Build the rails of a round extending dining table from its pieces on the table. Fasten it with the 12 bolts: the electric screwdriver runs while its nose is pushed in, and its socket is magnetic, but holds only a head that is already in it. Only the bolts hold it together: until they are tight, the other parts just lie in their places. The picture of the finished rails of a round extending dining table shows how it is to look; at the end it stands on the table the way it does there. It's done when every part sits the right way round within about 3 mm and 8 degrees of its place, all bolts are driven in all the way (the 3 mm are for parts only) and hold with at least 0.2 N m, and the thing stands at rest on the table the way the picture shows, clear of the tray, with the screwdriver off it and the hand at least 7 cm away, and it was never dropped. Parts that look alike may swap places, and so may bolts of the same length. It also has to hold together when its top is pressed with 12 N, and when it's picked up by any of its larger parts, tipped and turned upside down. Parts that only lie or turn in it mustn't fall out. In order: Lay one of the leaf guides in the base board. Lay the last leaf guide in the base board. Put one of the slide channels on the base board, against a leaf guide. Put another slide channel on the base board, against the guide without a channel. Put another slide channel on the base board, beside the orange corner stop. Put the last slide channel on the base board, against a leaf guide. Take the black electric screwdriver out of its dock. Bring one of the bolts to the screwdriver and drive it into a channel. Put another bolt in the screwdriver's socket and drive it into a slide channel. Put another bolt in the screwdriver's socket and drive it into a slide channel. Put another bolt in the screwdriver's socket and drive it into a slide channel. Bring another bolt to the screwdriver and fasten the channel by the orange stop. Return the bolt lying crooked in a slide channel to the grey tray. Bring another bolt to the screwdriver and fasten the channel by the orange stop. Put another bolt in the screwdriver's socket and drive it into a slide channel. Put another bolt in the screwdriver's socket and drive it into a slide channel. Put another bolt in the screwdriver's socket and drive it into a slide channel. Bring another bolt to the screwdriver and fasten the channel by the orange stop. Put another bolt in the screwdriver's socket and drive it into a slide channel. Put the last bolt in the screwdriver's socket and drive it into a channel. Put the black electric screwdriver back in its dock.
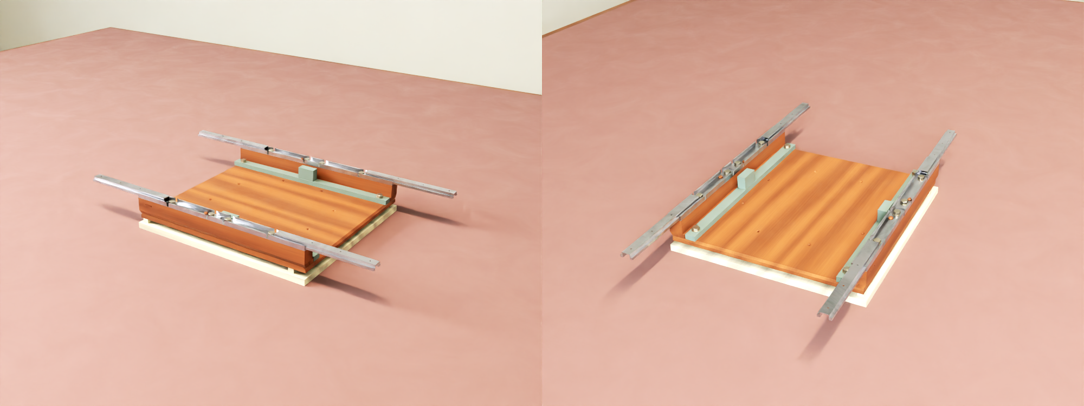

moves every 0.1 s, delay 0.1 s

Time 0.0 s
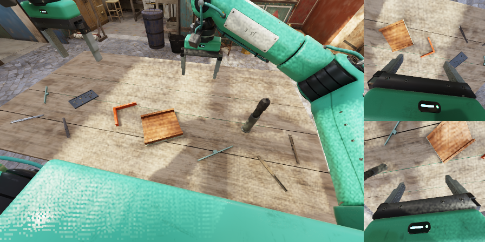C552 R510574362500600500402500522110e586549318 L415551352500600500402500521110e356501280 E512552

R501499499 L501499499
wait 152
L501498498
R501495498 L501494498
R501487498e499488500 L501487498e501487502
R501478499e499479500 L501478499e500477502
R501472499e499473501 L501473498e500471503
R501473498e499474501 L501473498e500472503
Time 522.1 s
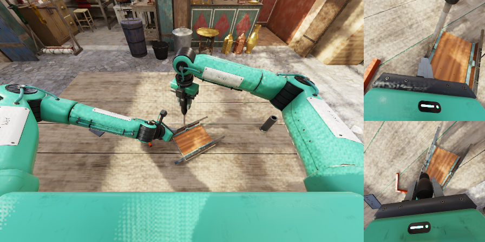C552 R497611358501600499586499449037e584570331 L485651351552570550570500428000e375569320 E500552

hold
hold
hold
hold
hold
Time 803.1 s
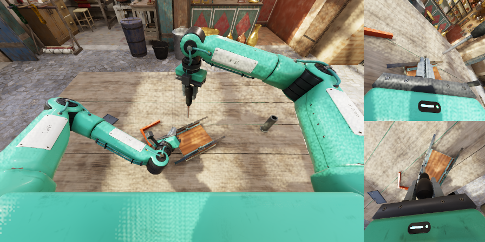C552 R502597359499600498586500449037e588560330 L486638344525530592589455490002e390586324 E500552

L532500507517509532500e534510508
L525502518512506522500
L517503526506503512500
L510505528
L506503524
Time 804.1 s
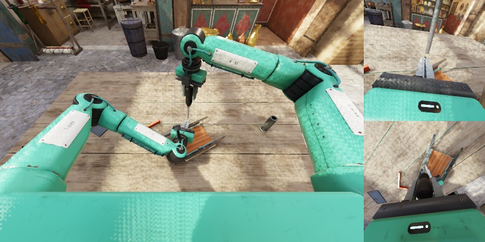C552 R502598359499600498586500449037e588560330 L501641360526518595596500474002e409587330 E500552

hold
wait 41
L500495498501501500500
L500491498e499492503
L500491498500501500500
L500493500
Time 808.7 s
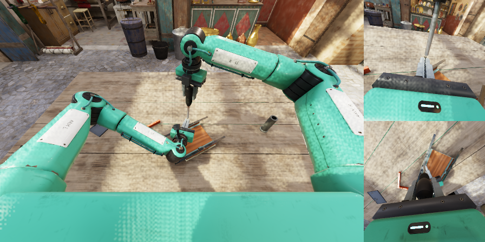C552 R502597359499600498586500449037e589560330 L501638359527518595596500473002e409585331 E500552

L500496499
L500498498
hold
L501498498
L501498499
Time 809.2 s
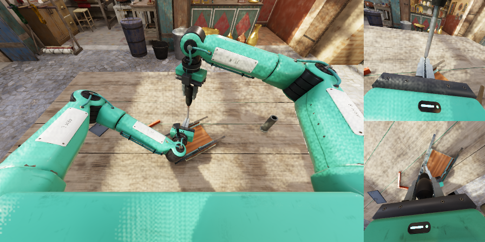C552 R502597359499600498586500449037e588560330 L502637359527519594596500472002e408584331 E500552

hold
hold
L500497499
L500497499501500500500
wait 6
L500499500
hold
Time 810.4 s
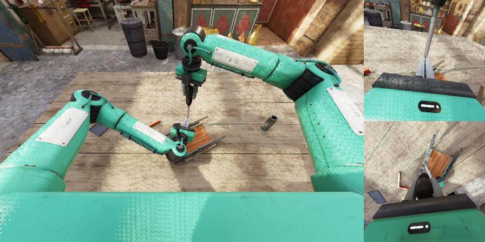C552 R502597359499600498586500449037e588559330 L502637359527518595596500472002e409584331 E500552

hold
R500499498500499500500
R500499498500490500500 L501499499
R500499499500480500500
R499499499500475500500
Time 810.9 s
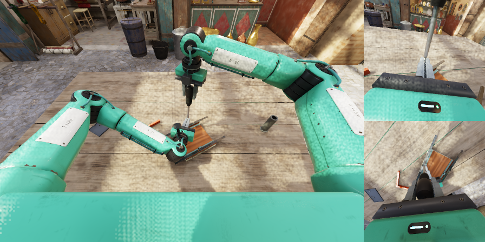C552 R502597359500600498592500462037e588559330 L502637359527518595596500472002e409584331 E500552

R499499499500474501500 L499499499
R499499498500474501500
R499499499500474500500
R499498499500473500500
R499498499500474500500 L500499499
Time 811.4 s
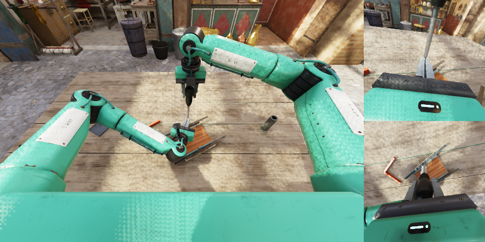C552 R502597359500600498600500504037e588559330 L502637359527518595596500472002e409584331 E500552

R500499498500474501500
R500499498500474501500
R500498498500474500500
R499498499500476500500e499492500
R499498499499485500500
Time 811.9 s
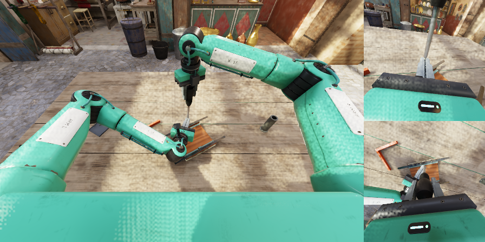C552 R502598359501600499585500553037e587559330 L502639359527518595596500472001e409585331 E500552

hold
R500500498500499500500
hold
hold
hold
hold
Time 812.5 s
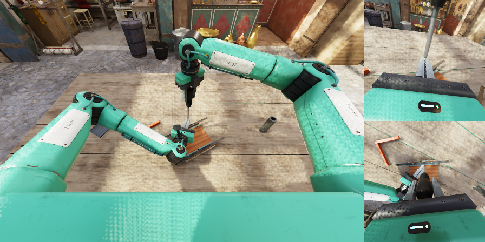C552 R502600359501600498582500557037e588560330 L502640359527518595596500472002e409586331 E500552

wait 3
R500498499500507500500 L500498498
R500498498500517500500
R499498499500524500500 L500498499
R499498499500526500500
R499498499500526501500
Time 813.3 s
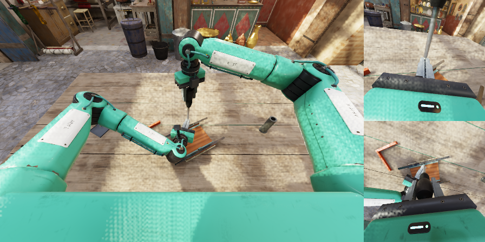C552 R502600359501600498592500539037e588560330 L502640359527518595596500472001e409586331 E500552

R500498499500526501500
R500498499500526501500 L500499499
R500498499500526500500
R500498499501526500500
R500498499501526500500
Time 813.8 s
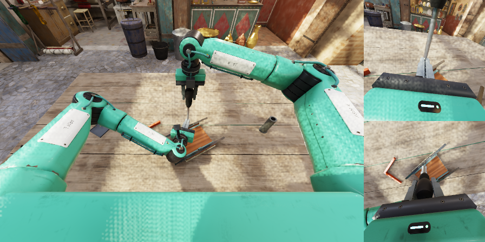C552 R502600359500600497599500487037e588560330 L502640359527518595596500472002e409585331 E500552

R500498499501526501500
R500497499500526500500
R499497499500519500500
R499498499501509500500
hold
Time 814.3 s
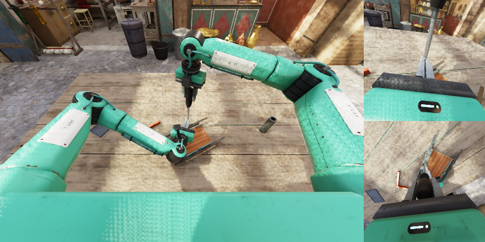C552 R502600359499600498587499450037e588560330 L502639359527518595596500472002e409585331 E500552

hold
hold
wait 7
L500499499500500500515
L500499499500500500509
hold
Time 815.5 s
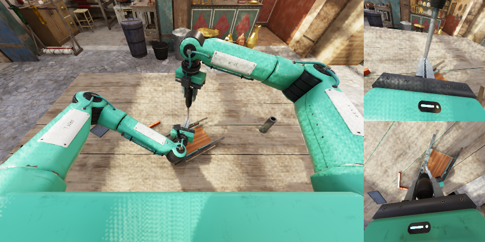C552 R502600359499600499586500449037e588560330 L502640359527518595596500472011e409585331 E500552

hold
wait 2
L498498493
L495496483
L494499478495500501503
L495508478485500504500
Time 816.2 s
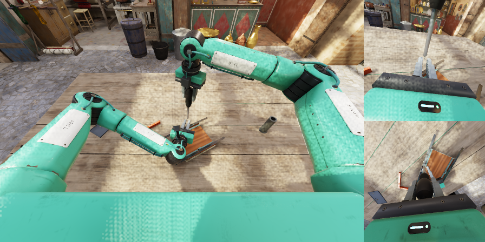C552 R502600359499600499586500449037e589560330 L501639355527519594596500472011e408586330 E500552

R500502499 L497518482476500507495
R500510499 L499525488471500508500e494488502
R500520499 L500527492471500508492
R501528499 L500525493474500507500
R501529498 L499523493481500505500
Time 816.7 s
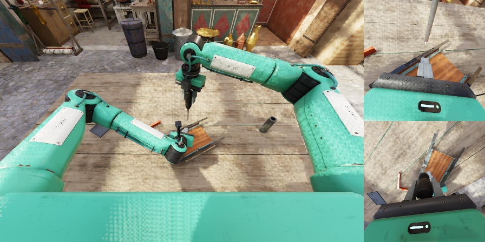C552 R502604360499600499586500449037e589563330 L500649349523556579596500472000e406582331 E500552

R500521498 L499521497491500502500
R499513498 L499518498
R499505499 L499513499
R500501499 L500507499
hold
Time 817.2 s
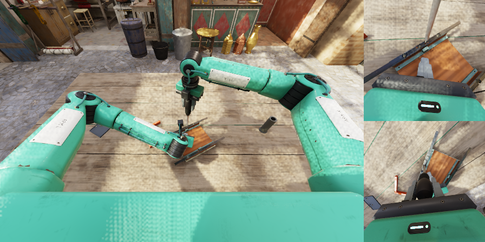C552 R502615359499600499586500449037e589568329 L499659347520570569596499472000e406584330 E500552

L499506499
R500499500
hold
L499506499498500501500
hold
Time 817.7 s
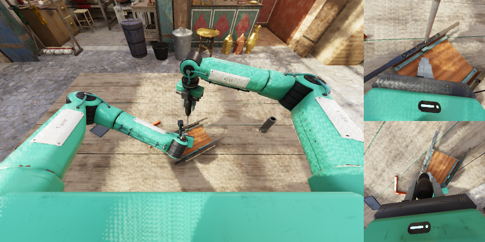C552 R502615360499600499586500448037e589569329 L500659348520569569596499472000e406585331 E500552

hold
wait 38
R500501499
R500503499
hold
hold
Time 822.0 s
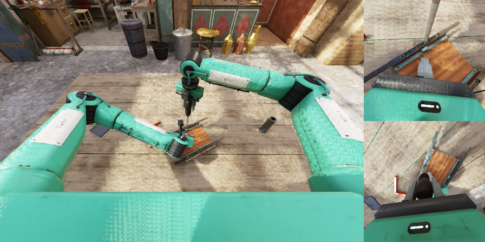C552 R502616359499600499586500449037e589569329 L500659348520570569596499472000e406584331 E500552

R499499499
hold
R500500499
R501500499
R501500499
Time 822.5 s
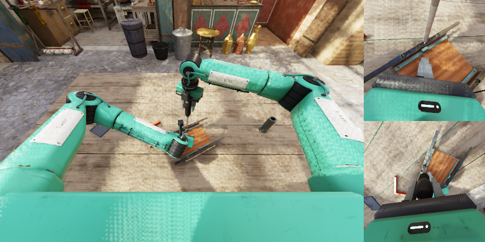C552 R502617359499600499586500448037e590569329 L500659348520570569596499472000e406584331 E500552

R501500500
hold
R500500501
R499500501
hold
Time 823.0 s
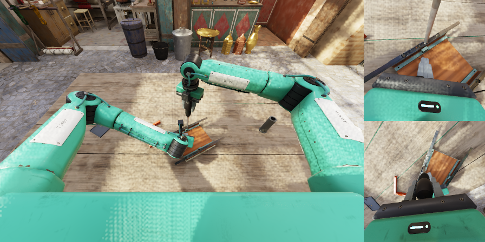C552 R502617360499600499586500448037e590570329 L500659348520570569596499472000e406584331 E500552

R498499500500500500500
R498500499
R499500498
R500500497
hold
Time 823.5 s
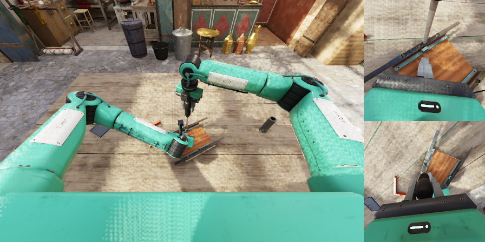C552 R501618360499600498586500448037e589570329 L500659348520570569596499472000e406584331 E500552

R501500498
R502500499
R502500500
R500500501
R499501500
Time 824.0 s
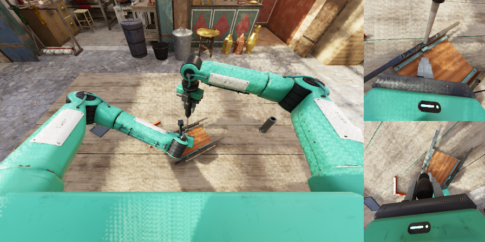C552 R502618359499600499586501448037e590570329 L500659348520570569596499472000e406584331 E500552

hold
hold
hold
hold
Re498512499
hold
